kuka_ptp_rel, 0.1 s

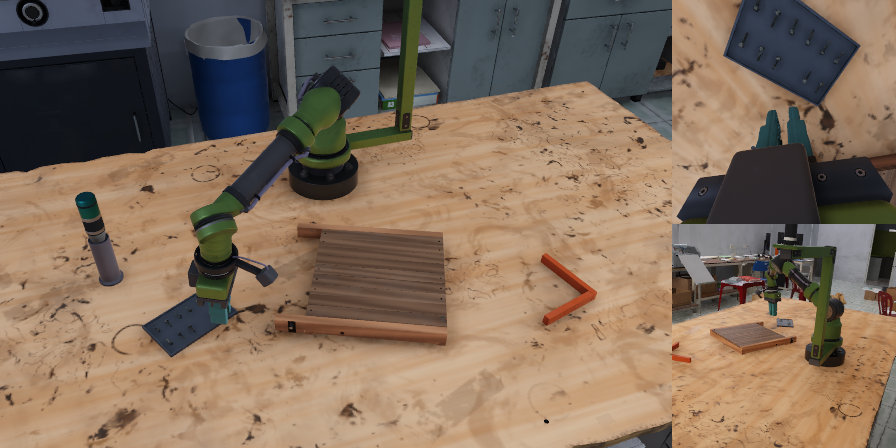R joints 8 57 -49 72 12 82 33, 416 -312 61, -9 -6 -99, -92 38 7, 13. Camera 1163 -335 857, -74 23 -64, 30 95 0

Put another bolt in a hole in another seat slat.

PTP_REL {A1 1.94, A2 1.34, A3 -0.99, A4 -1.99, A5 1.09, A6 1.54, A7 3.99}
